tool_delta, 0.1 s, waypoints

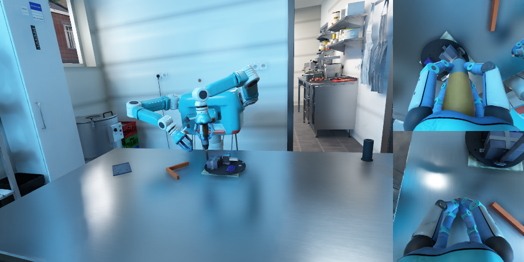R -73 423 1264, 63 75 -21, -71 44 -55, 0, tips 0 -5 123, 5 0 123, 0 6 123, -6 0 124. L 15 317 1110, 2 100 -3, -95 3 32, 27, tips 0 22 122, 20 0 122, 0 -18 122, -19 0 123. Base. Camera 483, -2 24 97, 100 9 0

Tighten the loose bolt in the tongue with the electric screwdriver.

R500500501t500514492i480500486m500478485r523500485 L500499506501499500486t501469479i458503461m509535473r535505476 B499500500
